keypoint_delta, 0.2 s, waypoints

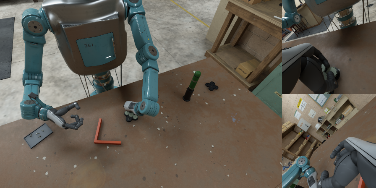R -230 553 322, 90 0 43, 42 17 -89, 25, tips 17 19 107, 16 75 107, 6 44 74. L -24 729 439, 7 98 20, 92 1 -39, 6, tips 17 -32 105, 18 -61 106, 6 -45 63. Base. Camera 744, 2 79 61, 100 -3 0

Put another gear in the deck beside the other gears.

R500500500502501496498500504t500501500i500500500m500500499 L501501499496500503504500499t501497499i500503499m500500500 B500500500
